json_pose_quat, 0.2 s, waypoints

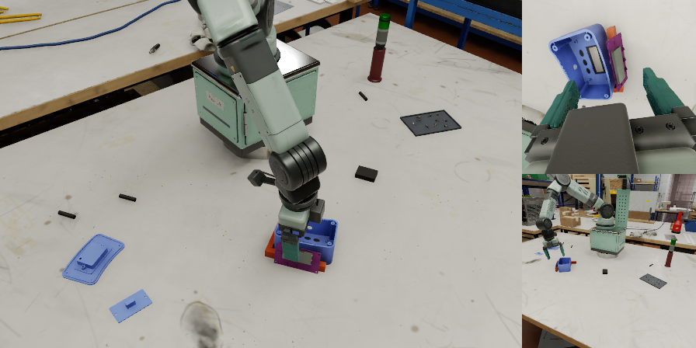R 405 -213 96, -11 18 -98, 51 -84 -21, 94. Camera 875 -688 816, -59 48 -65, 63 78 0
{"arm": {"position": [0.405, -0.213, 0.096], "rotation": [0.103, -0.958, -0.268, 0.027], "gripper": 0.094}}

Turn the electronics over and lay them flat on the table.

{"arm": {"position": [0.396, -0.220, 0.093], "rotation": [0.080, -0.959, -0.272, 0.022], "gripper": 0.054}}
